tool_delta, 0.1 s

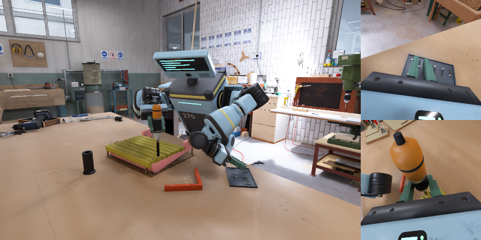R -90 209 776, 22 56 -79, -96 0 -27, 35. L 247 358 762, 86 50 -5, -6 0 -100, 13. Base. Camera 1153, 0 22 98, 100 0 0

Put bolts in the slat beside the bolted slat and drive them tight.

R500498499500501500465 L500500500
